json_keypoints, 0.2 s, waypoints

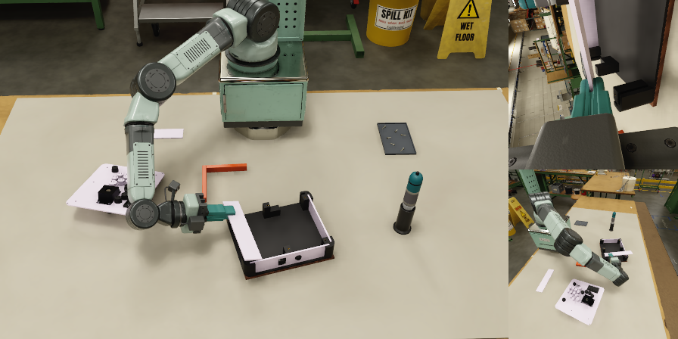R 470 -100 88, -25 93 -27, 13 -24 -96, 3. Camera 1419 -57 1168, -71 2 -70, 2 100 0
{"arm": {"points": [499.8, -212.2, 119.5, 468.8, -97.6, 98.6, 471.8, -103.0, 76.8]}}

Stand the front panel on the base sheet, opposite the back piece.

{"arm": {"points": [477.6, -169.3, 201.0, 445.6, -81.9, 124.7, 459.7, -89.5, 112.7]}}
